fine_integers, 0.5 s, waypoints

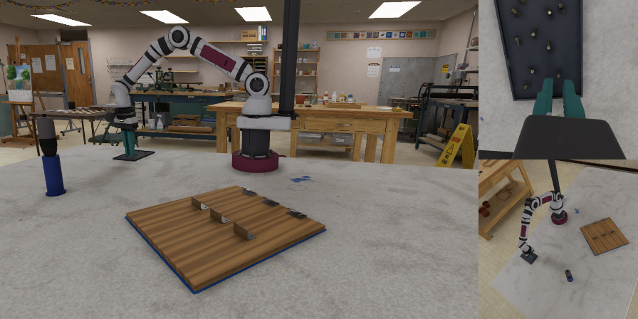R 32 -483 28, -6 1 -100, 20 98 0, 12. Camera 1015 151 295, -95 -20 -26, -21 98 2
3210,-48336,2756,-3151,-30596,-107,1153

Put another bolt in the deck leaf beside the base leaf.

3199,-48342,1689,-3156,-30731,-72,1153
